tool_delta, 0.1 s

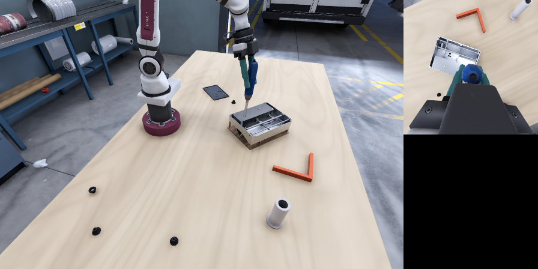R 175 340 666, 25 93 -26, -74 0 -68, 29. Camera 591, 0 66 75, 100 0 0

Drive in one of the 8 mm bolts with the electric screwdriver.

R500500500500500500471
